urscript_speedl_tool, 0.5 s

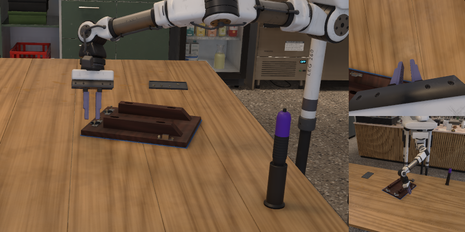R -199 498 1492, 4 92 -39, -98 -3 -19, 18. Base. Camera 591, 1 31 95, 100 -5 0

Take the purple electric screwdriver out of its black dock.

speedl(in_tool([0.000, 0.000, 0.000, 0.00, 0.00, 0.00]), a=5)
rq_move(213)
set_base([-0.007, -0.041, 0.079])
